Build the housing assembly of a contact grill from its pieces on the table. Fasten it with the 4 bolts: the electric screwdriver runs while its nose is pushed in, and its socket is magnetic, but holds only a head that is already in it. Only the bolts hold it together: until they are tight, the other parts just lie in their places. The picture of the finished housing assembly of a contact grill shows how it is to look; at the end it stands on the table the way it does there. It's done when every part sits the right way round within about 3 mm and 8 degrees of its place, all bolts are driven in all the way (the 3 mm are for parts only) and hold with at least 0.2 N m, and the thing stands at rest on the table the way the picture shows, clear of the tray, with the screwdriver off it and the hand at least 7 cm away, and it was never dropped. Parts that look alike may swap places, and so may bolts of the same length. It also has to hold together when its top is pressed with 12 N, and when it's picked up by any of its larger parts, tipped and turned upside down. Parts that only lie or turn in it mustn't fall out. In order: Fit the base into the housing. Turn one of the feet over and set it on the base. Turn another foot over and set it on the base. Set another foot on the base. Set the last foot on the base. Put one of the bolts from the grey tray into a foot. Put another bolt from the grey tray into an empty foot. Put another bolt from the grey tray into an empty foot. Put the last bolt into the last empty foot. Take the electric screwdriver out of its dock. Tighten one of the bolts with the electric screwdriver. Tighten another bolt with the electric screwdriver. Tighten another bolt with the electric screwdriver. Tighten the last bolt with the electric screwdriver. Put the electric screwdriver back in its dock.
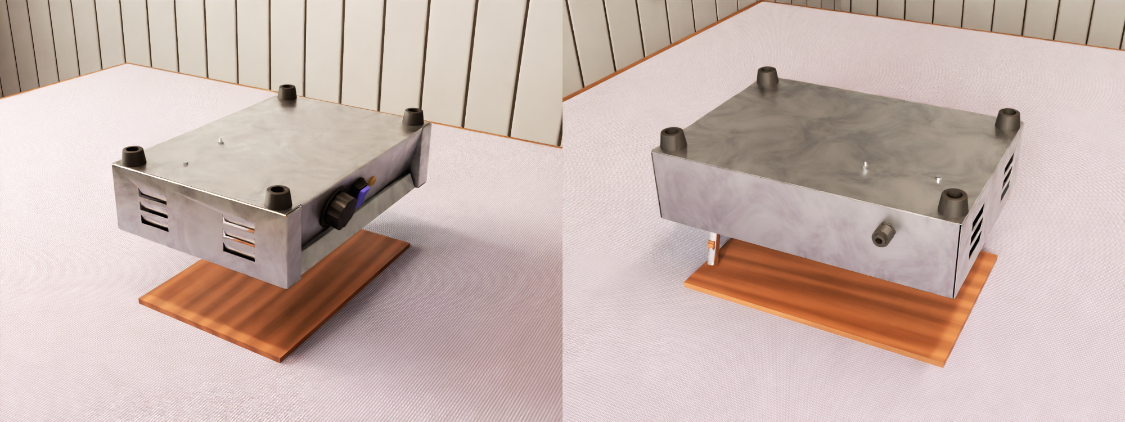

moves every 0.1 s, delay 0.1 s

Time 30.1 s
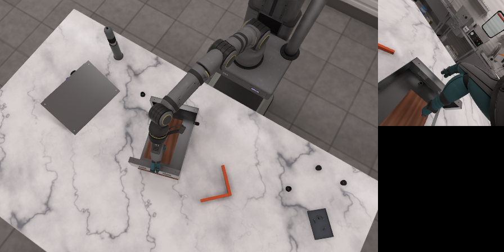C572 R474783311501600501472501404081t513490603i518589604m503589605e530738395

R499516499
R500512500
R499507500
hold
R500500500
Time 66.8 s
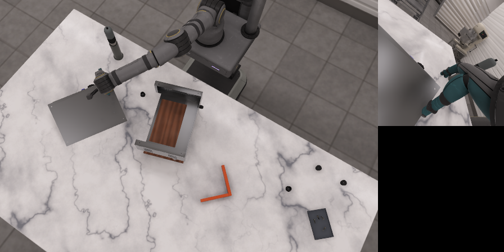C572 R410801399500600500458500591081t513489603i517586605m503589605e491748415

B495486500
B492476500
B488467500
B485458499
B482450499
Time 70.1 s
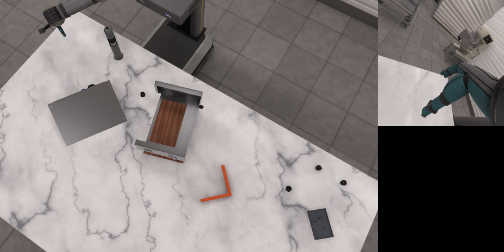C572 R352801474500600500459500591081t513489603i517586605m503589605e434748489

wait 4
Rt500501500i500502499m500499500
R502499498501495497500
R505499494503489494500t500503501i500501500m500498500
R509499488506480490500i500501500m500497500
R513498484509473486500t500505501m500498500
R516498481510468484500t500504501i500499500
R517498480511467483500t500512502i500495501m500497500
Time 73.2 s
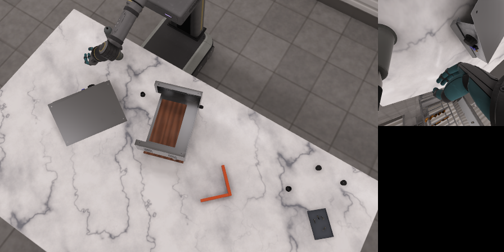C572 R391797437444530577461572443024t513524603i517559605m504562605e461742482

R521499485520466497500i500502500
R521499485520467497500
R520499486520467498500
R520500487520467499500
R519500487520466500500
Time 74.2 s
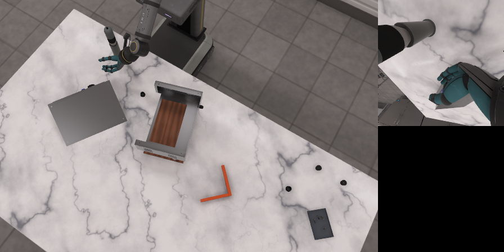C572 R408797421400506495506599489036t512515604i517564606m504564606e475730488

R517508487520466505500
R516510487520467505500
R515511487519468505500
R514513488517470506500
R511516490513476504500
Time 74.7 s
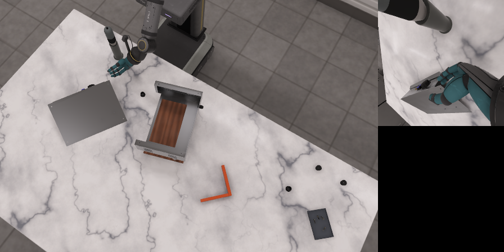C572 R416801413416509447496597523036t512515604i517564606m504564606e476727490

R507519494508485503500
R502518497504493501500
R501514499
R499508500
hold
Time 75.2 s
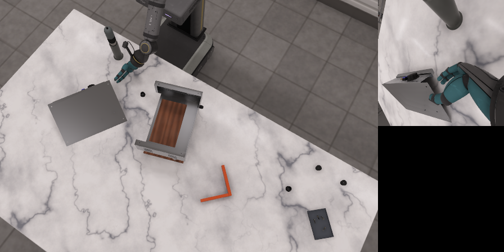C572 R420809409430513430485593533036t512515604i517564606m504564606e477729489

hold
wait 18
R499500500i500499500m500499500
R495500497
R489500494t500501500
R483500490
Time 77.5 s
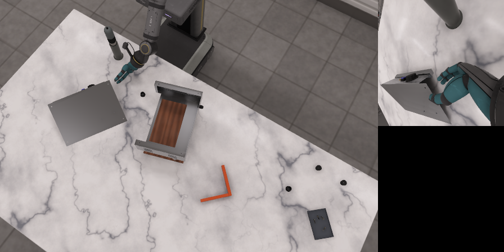C572 R420810409430513430485593533035t512515604i517563606m504563605e477730488

R480499488500499500500i500498500m500498500
R481500488t500503500i500497500
R484501489t501510499i500493499m500496499
R487502489t501518496i500488497m500494498
R488502489t502524492i500484495m500491497
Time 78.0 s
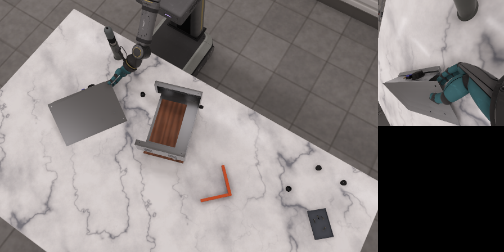C572 R412810404430513430485593533029t513519604i517560605m504561605e471734485

R488501489t501514496i500491498m500494499
R489501491t499489503i500507502m500502501
R492501494t498482505i500511503m500504502
R495501497i500510503
Rt500494502i500504501
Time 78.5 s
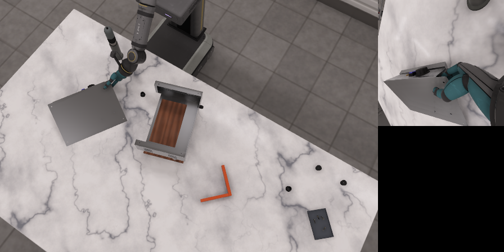C572 R407811399430513430485593533016t513527603i517554604m504556604e467738483

Ri500501500
Rt500501500i500499500
hold
Rt500505499i500498500m500498500
Rt500506500i500495500m500496500
Rt500505500i500495500m500496500
Rt500504500i500495500m500495500
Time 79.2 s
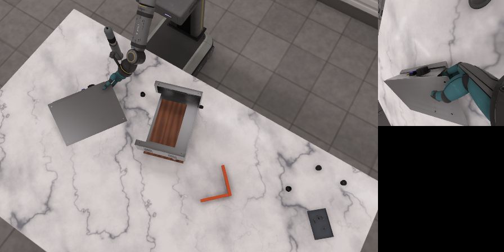C572 R407811399430513429484593533019t513524604i517556605m504556605e466738483

Rt500504500i500494500m500496500
Rt500504500i500494500m500495500
Rt500504500i500494500m500495500
Rt500504500i500494500m500495500
Rt500504500i500494500m500495500
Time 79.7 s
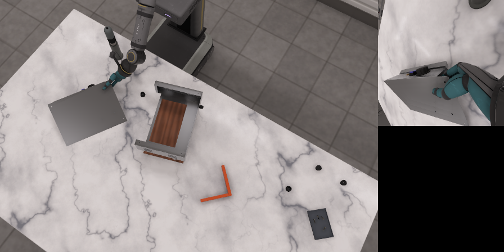C572 R407811399430513429484593533006t513530604i517548606m504549605e466738483

Rt500505500i500498499m500495500
Rt500505500i500499499m500499500
Rt500503499i500494498m500499499
Rt502514494i499487495m500495497
Rt504526485i498479489m500490494
Rt505531480i497475486m501489493
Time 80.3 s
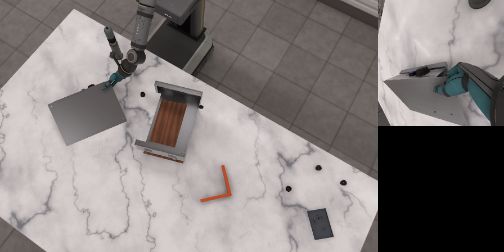C572 R407812399430513429485593533000t513535604i518543606m504545605e466738483

Rm501490494
Rt504529482
hold
hold
Rt505529482
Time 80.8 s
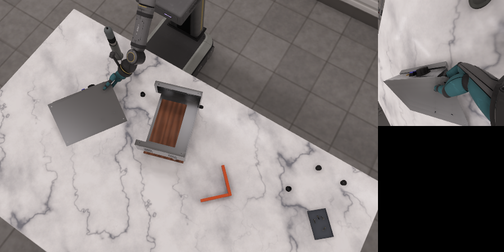C572 R407812399430514430485593533000t513536603i518543606m502544604e466738483

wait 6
Ri497475485
hold
hold
Rt504529482
hold
hold
hold
hold
hold
Ri497475485
hold
hold
hold
hold
Rm503490495
Ri497474485
hold
Rm499492496
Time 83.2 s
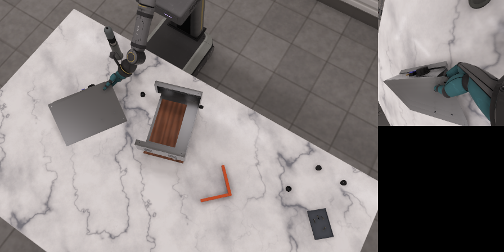C572 R407812398430514429485593533000t513536603i518543606m506544605e466738483

hold
hold
hold
hold
hold
hold
hold
Ri497474484
hold
hold
Rt505529483
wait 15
Rt506529482
Rm499491495
hold
hold
hold
hold
hold
hold
hold
hold
Ri497474484
hold
hold
hold
hold
Rm498491495
hold
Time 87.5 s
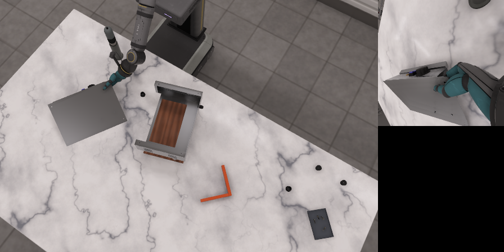C572 R407812398430514429485593533000t513536603i518543606m506544605e466738483

hold
Rt506529483m499492496
hold
hold
hold
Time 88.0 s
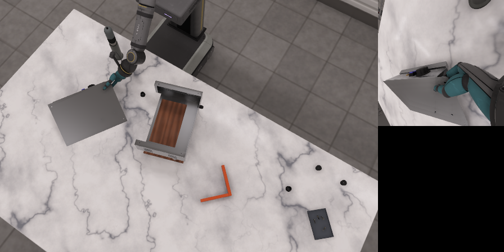C572 R407812399430514430485593533000t513536603i518543606m503544605e466738483

Rm501493496
hold
hold
hold
hold
hold
hold
Ri497473484
Rt505528483
hold
hold
hold
hold
hold
hold
hold
hold
Ri497473483
hold
hold
hold
hold
hold
hold
Rt505528483
hold
hold
hold
hold
Ri497473483
hold
Rt504528483
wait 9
Ri497472483
hold
hold
hold
hold
Rt504528484
hold
hold
Ri497472482
hold
hold
hold
Rm502493497
hold
hold
hold
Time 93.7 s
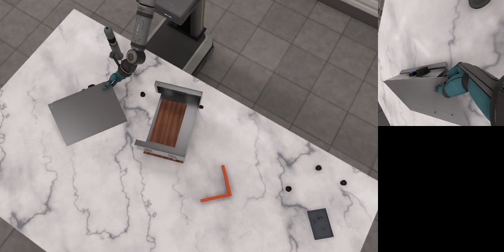C572 R407812398430514430485593533000t512536603i518542605m504543605e466738483

Rm500494497
hold
hold
hold
hold
hold
hold
hold
hold
hold
Rt505528483
hold
hold
hold
hold
hold
Ri497472482
hold
hold
hold
hold
hold
hold
hold
hold
hold
hold
Rt505528484
hold
hold
hold
hold
hold
hold
hold
hold
hold
hold
hold
hold
hold
hold
hold
hold
hold
hold
hold
hold
hold
hold
hold
hold
hold
hold
hold
hold
hold
hold
hold
hold
hold
Ri497471481
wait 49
Rt504527485
hold
R500498500
hold
Re503503502
R499498501
Re501506504
hold
Rm500495498e499509506
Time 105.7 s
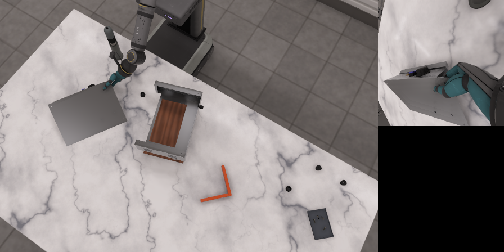C572 R407811398430513429485593533000t513535604i518542605m504543605e467739483

R500497500e498509507
Re498512509
Re498512509
Re498513508
Re498513508
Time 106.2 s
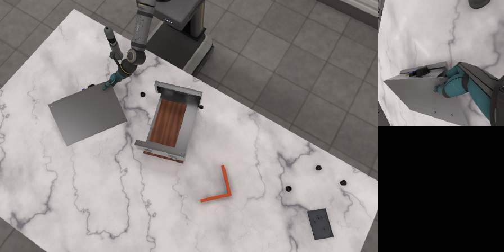C572 R407811398430514429485593533000t513535604i518542605m504543605e466744486

Re498514509
Re498515509
Re498516509
Re498517508
Rm500494497e498517508
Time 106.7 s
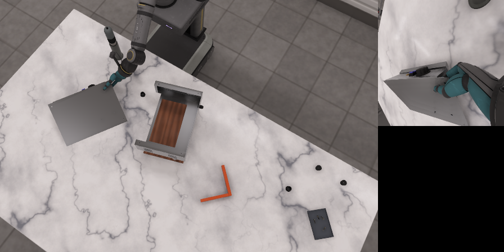C572 R407811398430514429485593533000t513535604i518542605m504543605e465750490

Re498517507
Re499516506
Re499515506
Re499514505
Re499513504
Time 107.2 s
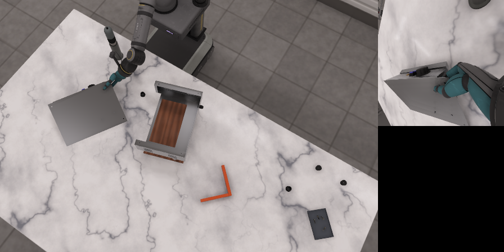C572 R407811398430514429485593533000t513535604i518542605m503543605e464758493

R499499501
Re500509503
hold
hold
R499499500
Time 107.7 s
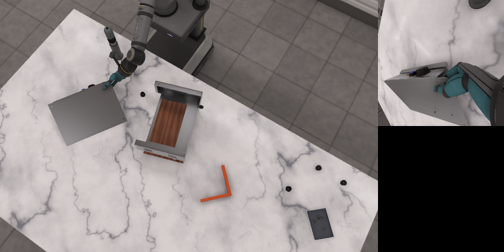C572 R407812398431514429485593533000t513535604i518542605m503543605e464763495

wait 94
Rt504527485
hold
hold
hold
Rm501494496
hold
hold
Rm500494497
Rm500495498
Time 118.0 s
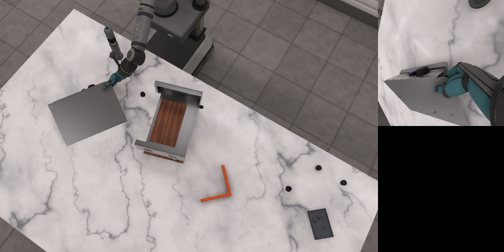C572 R407812398430514429485593533000t513535604i518542605m504543605e464763495

hold
Rm500494497
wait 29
R500498501498500501500
R500498501494499502500
R499497502489499504500
R499495502483499506500
R499494502480499507500
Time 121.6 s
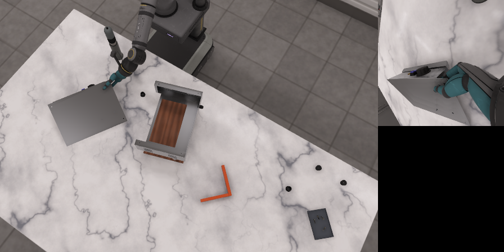C572 R407811399431505428481595524000t513535604i518541605m504543605e465762496

R500494502479498507500
R499494503479498507500
R499494503479498507500
R499489502480499507500
R500478501485499506500
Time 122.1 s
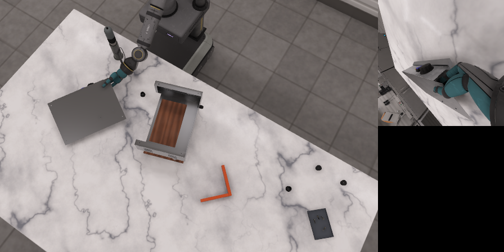C572 R406808400433475430471595493000t513534604i518542605m504544605e476761497

R500464500490499505500
R499453500495500504500m500494497
R499447500499500504500
R499445500500500505500
R499443500500500505500
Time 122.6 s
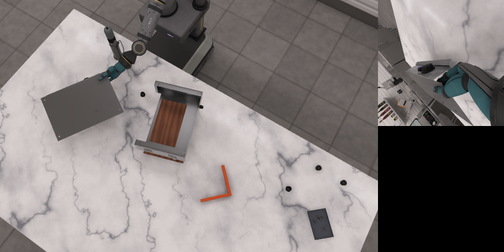C572 R407791400436465432467593484000t513534604i517542605m503544605e479758501

R499444500500501504500
R499444500501501504500
R499444500501500504500
R499444500501499504500
R498445500500499504500
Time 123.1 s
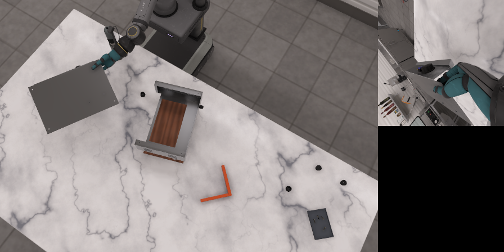C572 R407766400437465431463592487000t513534604i517542605m503544605e473753507

R497452501500498504500
R495467502500494504500
R495482503499492503500
R496493502499493502500
hold
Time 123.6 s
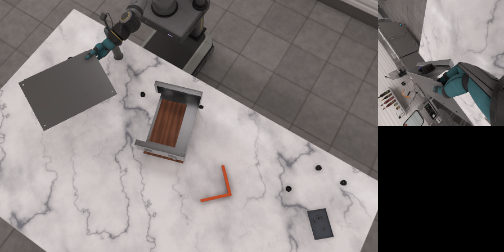C572 R406751400443464426461591486000t513534604i517542605m503543605e469751511

hold
hold
hold
Rt503528485
hold
hold
hold
Rt502528485
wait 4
Rm501495498
hold
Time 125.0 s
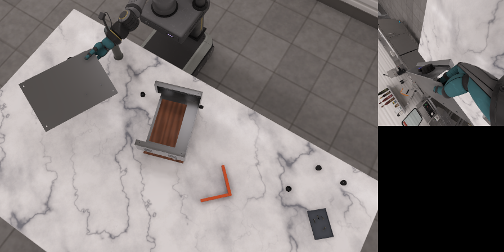C572 R406751400444464425461591485000t513534604i517542605m503543605e468750512

R499496500
R504494495496496502500
R509490489493492503500
R516486484491487503500
R520483481490484504500
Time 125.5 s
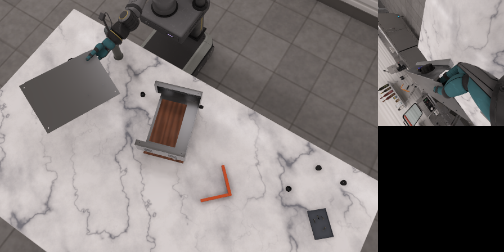C572 R408749398449461423461590479000t513534604i517542605m504544605e468750512

R523481481489482504500
R524480481489482504500
R526480483489482504500
R526479485488482504500
R527478487488482504500
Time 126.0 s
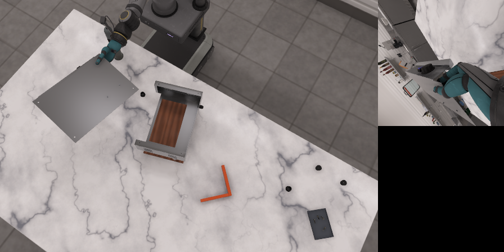C572 R419742390470449419466585459000t513534604i517542605m504544605e468750512

R528476489489482504500e499501498
R528475492489482504500e494500500
R526475495488482504500
R529478497488482504500
R528480499489482503500m500494497
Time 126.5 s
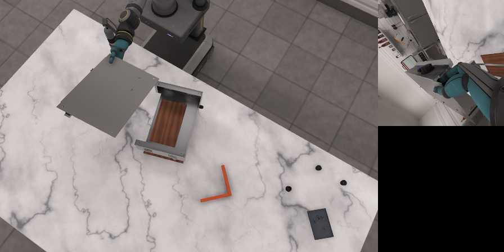C572 R435733386499435424478574436000t512534604i517542605m504544605e468750512

R519485503491485503500
R504493507495488503500
R483507511502493502500
R465519515508498502500t503528485
R454526519512501502500
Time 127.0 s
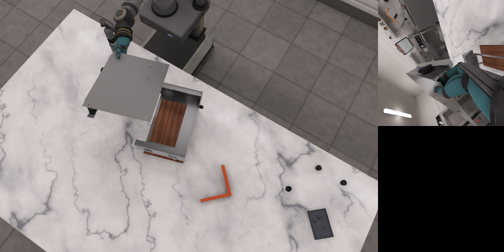C572 R441730387515431430489569429000t513534604i517542605m504544605e467750513

R453527521512502502500
R455527525512502501500
R456527528512502501500
R457527531512502502500
R460526533512502502500
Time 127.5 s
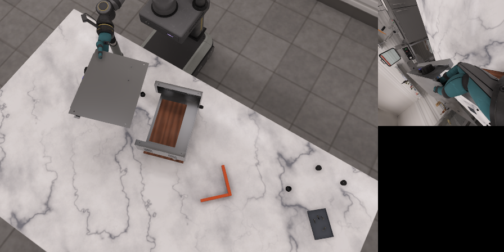C572 R419746399515450415485584448000t513534604i517542605m504544605e463748517

R466523530511502501500
R473518526508502500500
R483510516504501500500
R492503507
hold
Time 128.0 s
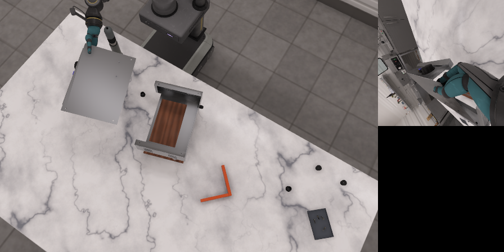C572 R406756410514465408483591463000t513534604i517542605m504544605e461747521

hold
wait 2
R500497500498500499500 B500501500
B498508500
Rt504528485 B496519500
B493533500
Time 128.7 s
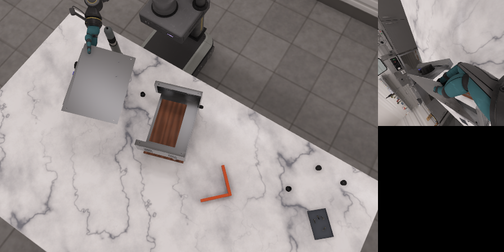C572 R406756410513465407483591463000t513534604i517542605m504544605e462747520

B490544501
B488553501
B486559501
R501498500 B486563500
B486563500
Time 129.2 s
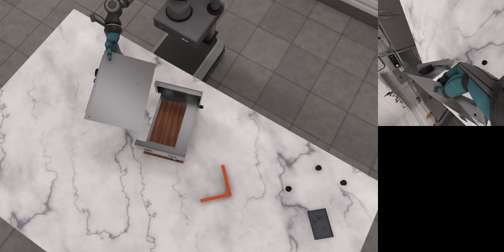C572 R429756401514465407483591463000t513534604i517542605m504544605e484747511

B487560501
Rm500494498 B488553501
B490544500
B492533500
B495521500
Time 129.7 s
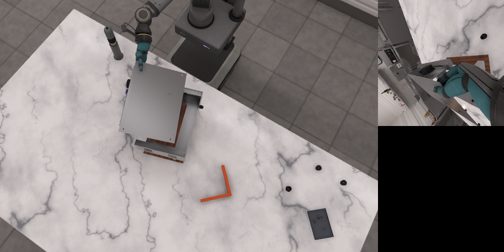C572 R458756390514465407483591463000t513534604i517542605m504544605e512747501

hold
hold
hold
hold
Rm500494497
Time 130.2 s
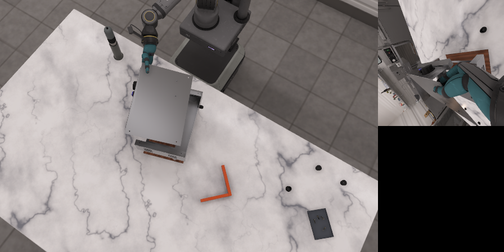C572 R463756389514465407483591463000t513534604i517542605m504544605e517747499

hold
hold
hold
hold
hold
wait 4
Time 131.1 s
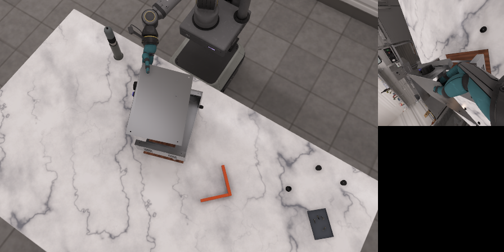C572 R463756388514465407483591463000t513534604i517542605m504544605e517747499

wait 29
Rm500493497
hold
hold
hold
hold
Ri497472482
Rt503528486
hold
hold
hold
Rt503528485
hold
hold
hold
hold
hold
hold
hold
hold
hold
hold
hold
hold
hold
hold
hold
hold
hold
hold
hold
hold
hold
hold
hold
hold
hold
hold
Rm500493496
hold
hold
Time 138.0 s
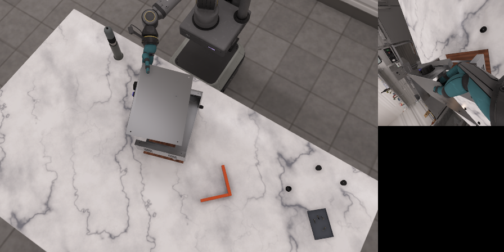C572 R463756388514465407483591463000t513534604i518542605m504544605e517747499

hold
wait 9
R499501501498500498500
R498507501497501495500
R498514501497503491500
R498519502497504488500
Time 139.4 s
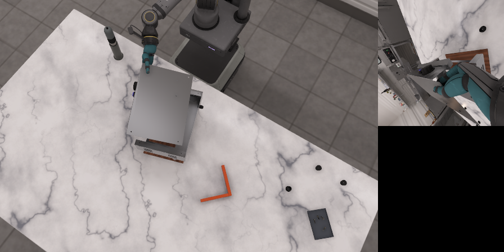C572 R463757389513464408485592463000t513534604i518542605m504544605e517747499

R498520502497504486500
R497519502497503487500
R498514501498502490500t504528485
R498507501
hold
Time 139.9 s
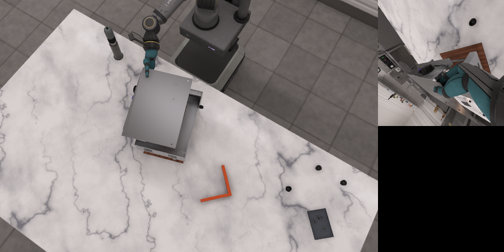C572 R461766389500462408501592462000t513534604i518542605m504545605e517747499

hold
hold
hold
hold
hold
hold
hold
hold
hold
hold
hold
hold
hold
hold
hold
hold
hold
hold
Rt505528485
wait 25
R500501500497500499500
R500510500
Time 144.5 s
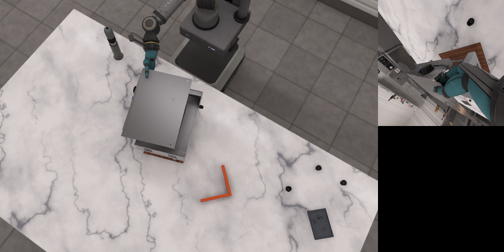C572 R461767389500462407502592462000t513534604i518542605m504545605e517747499

R500520500497500498500
R500528500498499498500
R499531500498499498500
R499531500498499498500
R500527500498499498500
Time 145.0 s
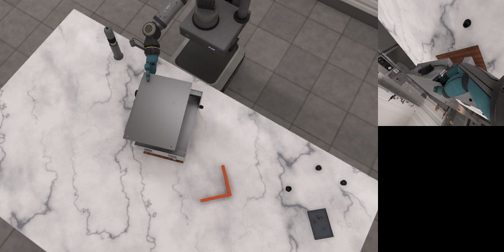C572 R461777389499461408505592461000t513534604i518542605m504545605e516748496

R500521500
R500514500m500492496
R499510500
R500507500
R500503500
